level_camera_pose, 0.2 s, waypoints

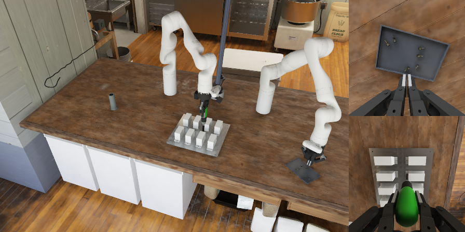R 134 985 1267, 1 100 1, -38 1 -92, 34. L 669 1144 1032, 0 100 0, -69 0 72, 2. Camera 1190, -2 62 78, 100 3 0
R534746567501600501462501408034 L667786508500600500431500572002

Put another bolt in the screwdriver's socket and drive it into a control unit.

R534746567501600500462500408025 L667786508500600500431500572006
